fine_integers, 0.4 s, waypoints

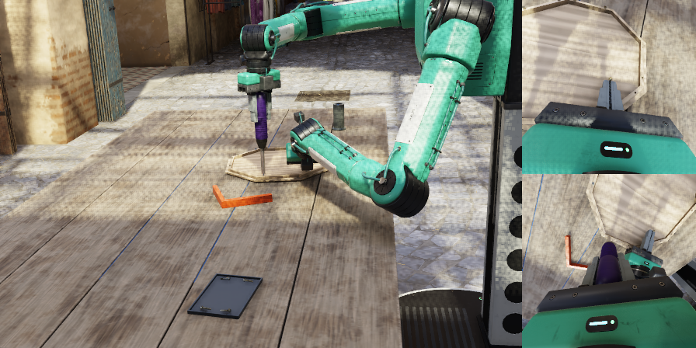R 564 57 188, 0 1 -100, -71 -70 -1, 33. L 454 -26 20, 12 -76 -64, -99 -15 0, 2. Base. Camera 268 1773 589, 17 -94 -31, -99 -16 -5
56356,5668,18838,-28886,12014,21,3348,45444,-2579,1994,18466,-15885,8637,165,0,0,0

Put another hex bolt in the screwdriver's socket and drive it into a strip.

56307,5585,18744,-28978,12090,66,2340,45468,-2542,1935,18480,-15888,8618,0,-2,3,-2
